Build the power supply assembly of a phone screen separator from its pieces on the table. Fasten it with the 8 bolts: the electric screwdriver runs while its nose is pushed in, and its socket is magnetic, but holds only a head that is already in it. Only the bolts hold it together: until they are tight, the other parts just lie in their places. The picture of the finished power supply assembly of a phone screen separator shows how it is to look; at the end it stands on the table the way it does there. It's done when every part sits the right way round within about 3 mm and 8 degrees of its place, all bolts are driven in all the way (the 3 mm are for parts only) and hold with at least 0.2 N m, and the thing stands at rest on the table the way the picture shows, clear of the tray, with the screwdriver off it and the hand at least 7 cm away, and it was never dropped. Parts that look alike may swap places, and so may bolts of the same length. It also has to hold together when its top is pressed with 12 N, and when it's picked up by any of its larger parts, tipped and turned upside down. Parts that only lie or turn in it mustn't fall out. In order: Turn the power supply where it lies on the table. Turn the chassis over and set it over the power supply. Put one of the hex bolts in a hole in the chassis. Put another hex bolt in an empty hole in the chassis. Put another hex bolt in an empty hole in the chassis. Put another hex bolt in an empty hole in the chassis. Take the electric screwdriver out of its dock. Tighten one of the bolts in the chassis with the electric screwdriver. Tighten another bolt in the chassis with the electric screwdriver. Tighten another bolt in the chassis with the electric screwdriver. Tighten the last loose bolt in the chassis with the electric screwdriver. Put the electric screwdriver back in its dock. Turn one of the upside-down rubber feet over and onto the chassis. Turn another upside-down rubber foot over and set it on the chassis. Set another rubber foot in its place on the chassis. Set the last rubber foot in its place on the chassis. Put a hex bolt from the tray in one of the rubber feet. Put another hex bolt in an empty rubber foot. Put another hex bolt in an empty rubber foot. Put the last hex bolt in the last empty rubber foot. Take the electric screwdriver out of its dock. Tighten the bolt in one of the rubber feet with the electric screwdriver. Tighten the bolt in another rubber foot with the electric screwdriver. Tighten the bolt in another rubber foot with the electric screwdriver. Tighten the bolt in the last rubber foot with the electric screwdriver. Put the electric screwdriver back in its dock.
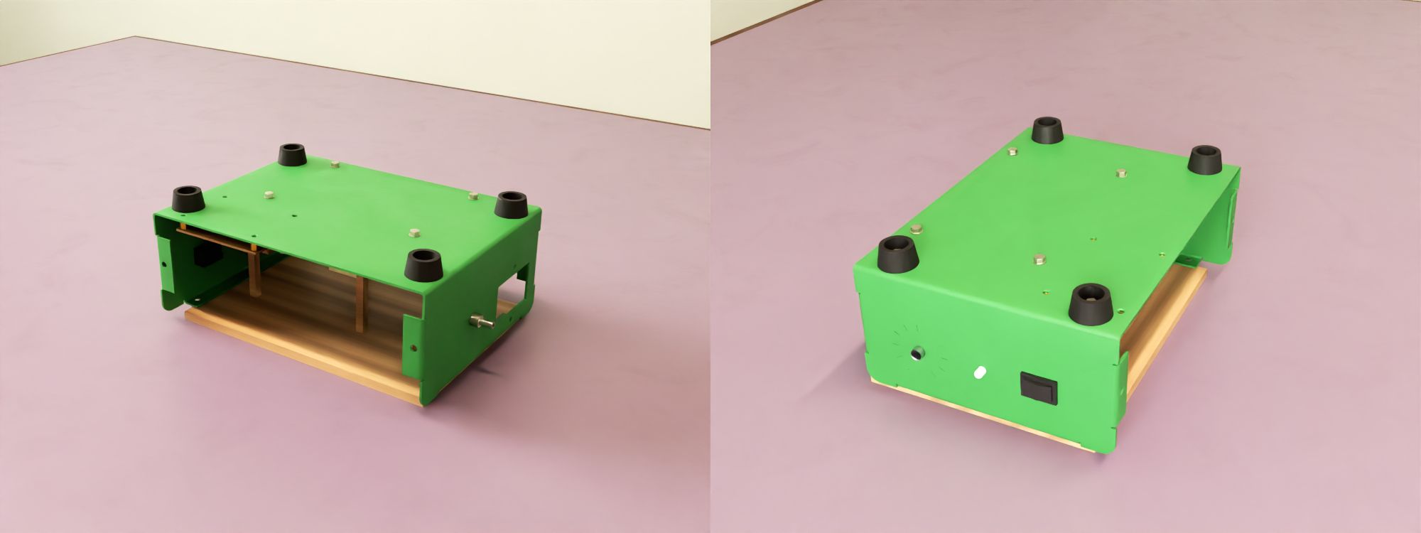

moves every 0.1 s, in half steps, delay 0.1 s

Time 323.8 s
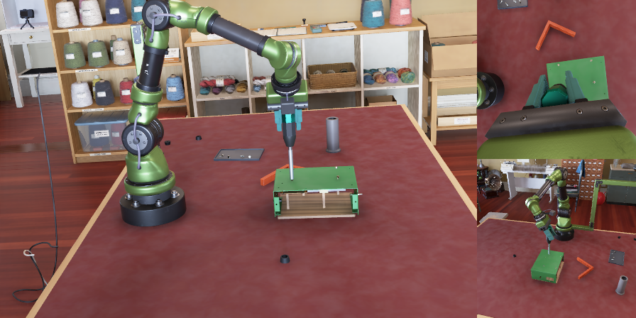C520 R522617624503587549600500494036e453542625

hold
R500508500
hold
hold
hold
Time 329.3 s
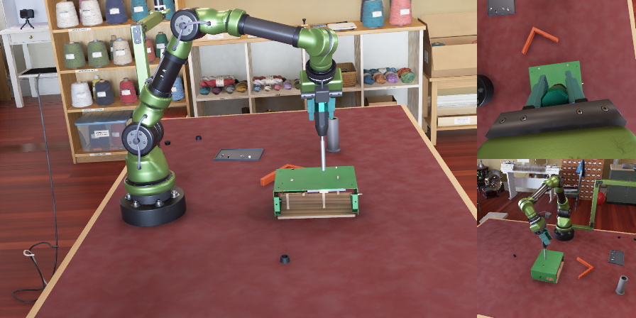C520 R544611622503587549600500494036e470550621

R525506496
R510504498
hold
hold
R500500500
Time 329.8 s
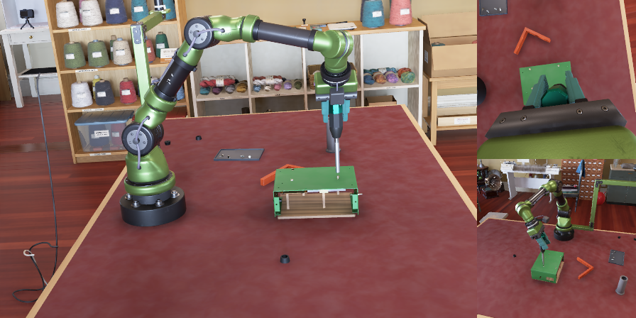C520 R550613621504587549600500494036e476554619

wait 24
R500500500
R500504500
R502506500
R502506500
R502506502
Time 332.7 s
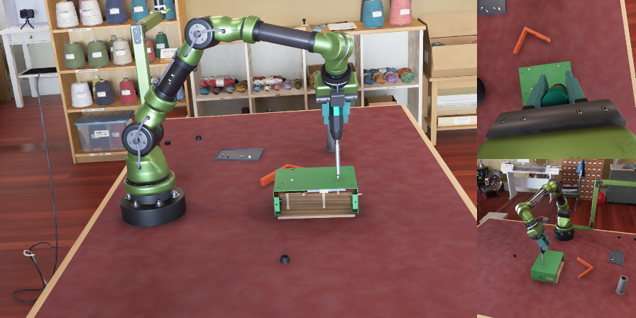C520 R551614621503587549600500494036e476554619

R500506502
R500506502
hold
R498502500
hold
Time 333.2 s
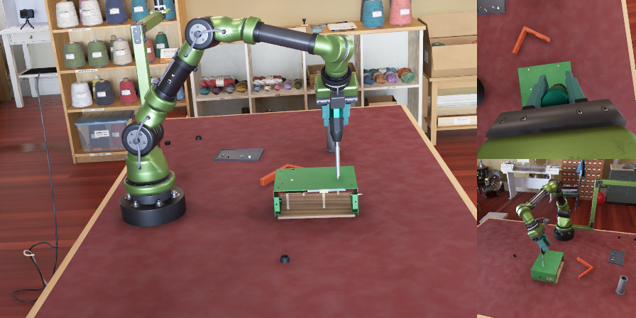C520 R551615621503587549600500494036e477555620

R498504500
R496504499
hold
R496502499
R496504499
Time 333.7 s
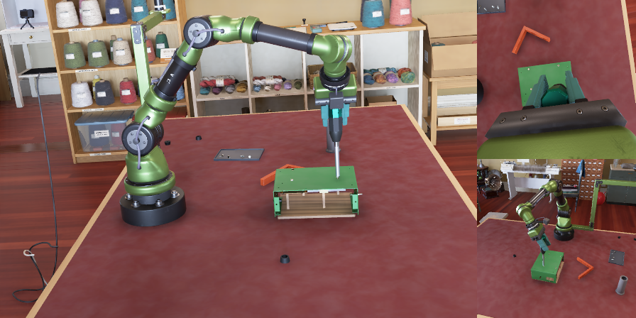C520 R550615621504587549600499494036e476554620

hold
R498500500
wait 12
R500500500
R502500498
R502502498
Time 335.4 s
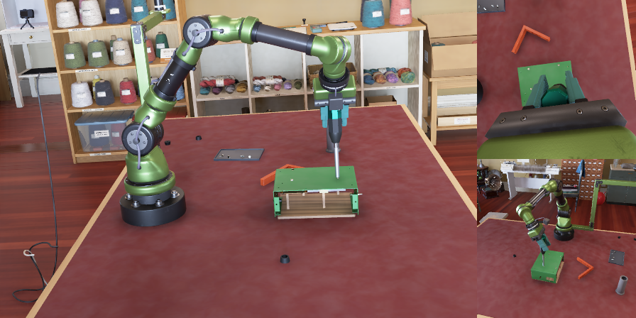C520 R550616621504587549600499494036e476554620

R502504498
R502506500
hold
R500508500
R500510500
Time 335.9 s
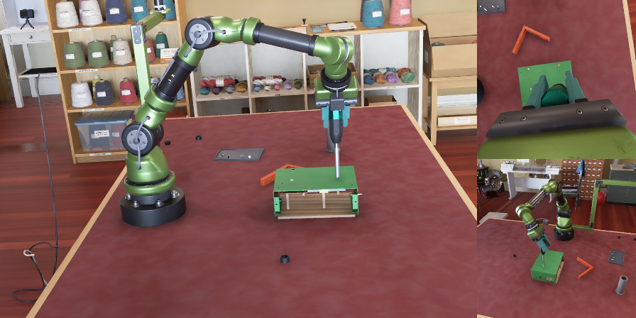C520 R550616621503587549600500494036e477555620

R500510500
hold
hold
R500508500
hold
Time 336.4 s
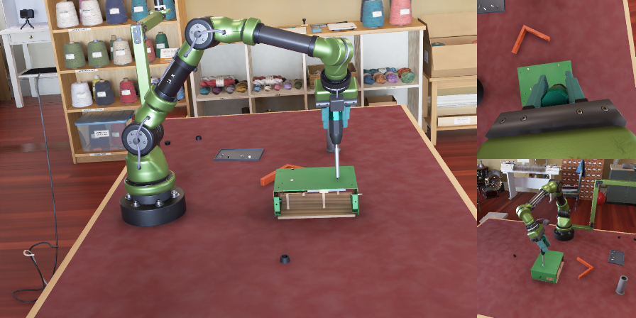C520 R550617621503587549600500494036e477555620

hold
R500508500
hold
hold
R500508502
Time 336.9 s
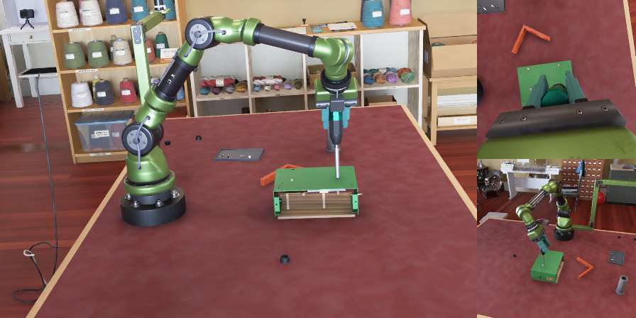C520 R550617621503587549600500494036e477555620

hold
R500508500
hold
hold
R500510500
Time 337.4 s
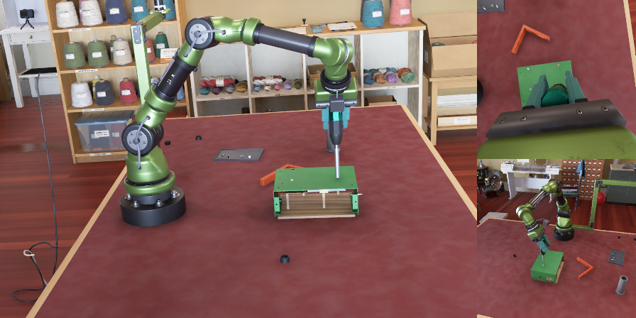C520 R550617621503587549600500494036e477555620

hold
hold
hold
hold
hold
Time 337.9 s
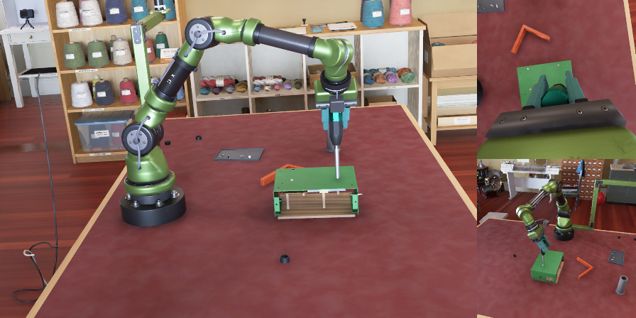C520 R550618621503587549600500493036e477555620

hold
hold
hold
hold
R500508500
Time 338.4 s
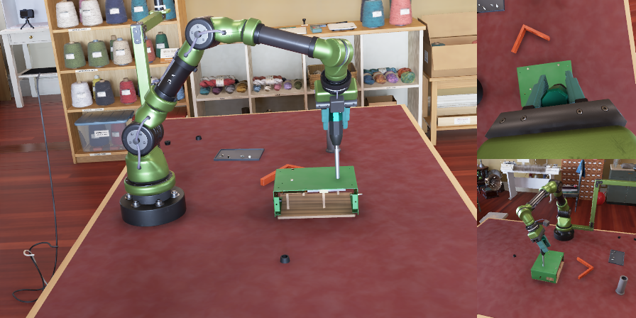C520 R550618621503587549600500494036e477555620

hold
hold
hold
hold
hold
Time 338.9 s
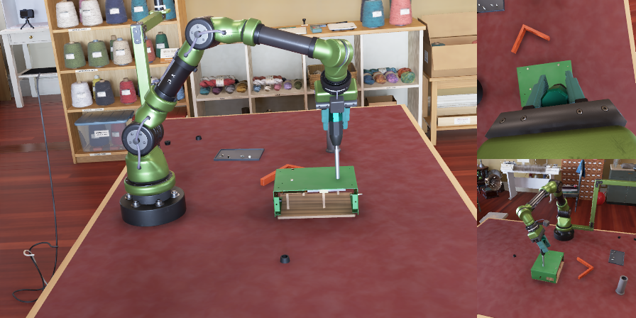C520 R550618621504587549600500493036e477555620

hold
hold
hold
hold
hold
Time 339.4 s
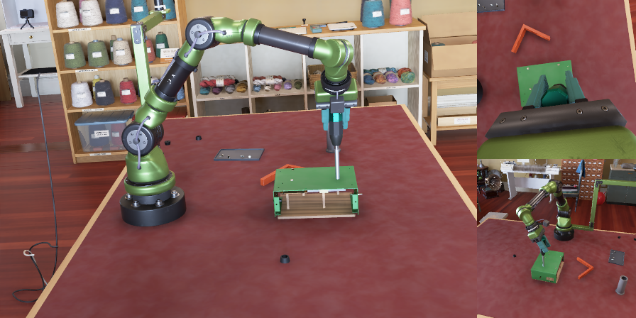C520 R550618621503587549600500494036e477555620

hold
hold
hold
hold
hold
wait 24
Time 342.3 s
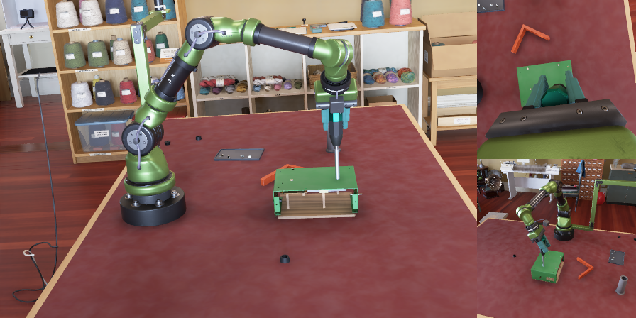C520 R550618621503587549600500494036e477555620

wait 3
R500506500
R500504500
R500500500
R500494500
R501486504
R505480509
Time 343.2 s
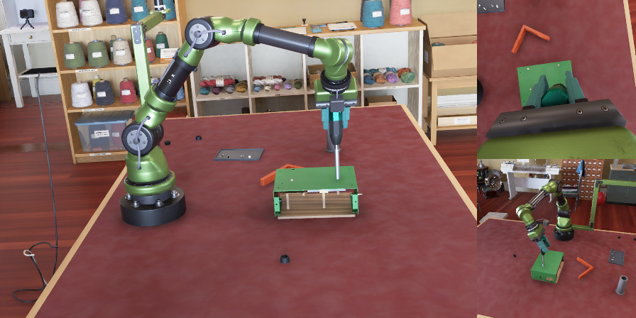C520 R550617621503587549600500494036e477555620

R512472530500502500500
R519478549500504500500
R527482573500508498500
R531488586500510498500
R532490596500510500500
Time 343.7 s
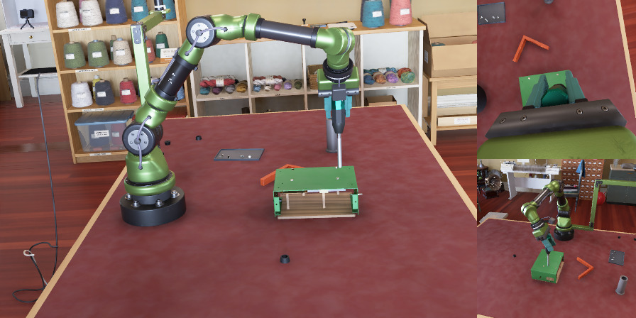C520 R554612631505587549600500490036e477554623

R529492600500510500500
R527492603500510500500
R525492603500510500500
R521492602500510498500
R519492604500510498500
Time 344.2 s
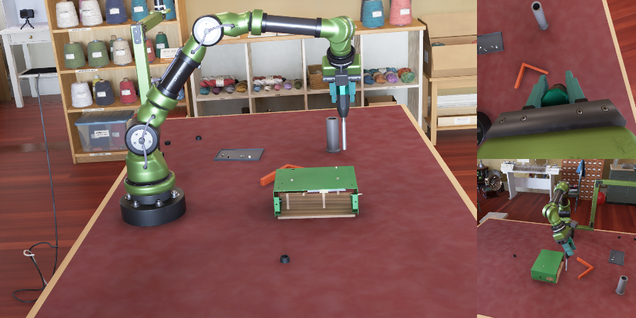C520 R562610658509587548598500481036e479555634

R514492605500510500500
R513494603500508500500
R511494603500508498500
R511492603500510498500
R508492604500510500500
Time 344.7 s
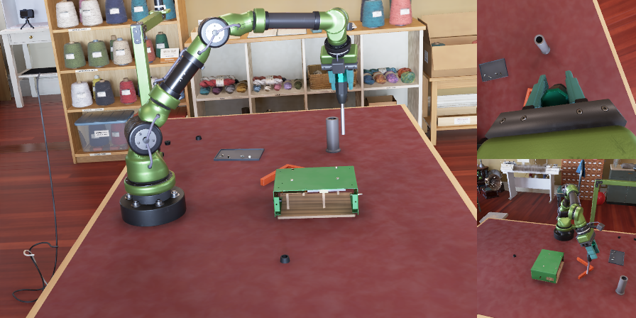C520 R565609683513587548597499474036e481559645

R504492604500510500500
R500492603500510500500
R496492603502510498500
R495496596502508498500
R495500586500508500500
